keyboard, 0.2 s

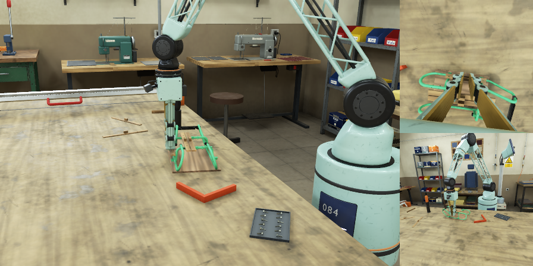R -102 475 1409, 1 100 0, -15 0 99, 16. Base. Camera 547, 0 30 95, 100 -1 0

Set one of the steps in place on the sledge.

> a1 f5 s1 x8
